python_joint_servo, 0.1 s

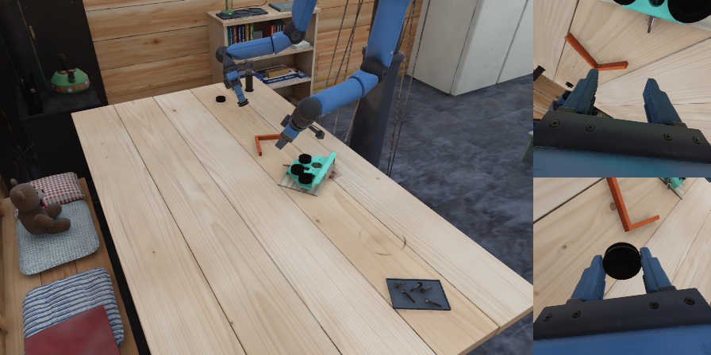R joints 24 9 72 41 -101 1, 438 -216 124, -3 72 -70, 42 64 64, 49. L joints 11 3 85 37 -94 -68, 449 154 134, 2 -60 -80, 84 44 -31, 64. Torso joints 819. Base. Camera 1119 1223 891, -39 -70 -60, -88 48 1
right.servo_j([0.411, 0.153, 1.249, 0.716, -1.768, 0.022])
right.gripper.move(0.049)
left.servo_j([0.195, 0.053, 1.475, 0.637, -1.637, -1.178])
left.gripper.move(0.064)
torso.move(0.819)
base.move(0.000, 0.000, 0.000)

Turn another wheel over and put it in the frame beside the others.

right.servo_j([0.380, 0.194, 1.089, 0.980, -1.778, 0.031])
right.gripper.move(0.040)
left.servo_j([0.163, 0.077, 1.357, 0.891, -1.600, -1.213])
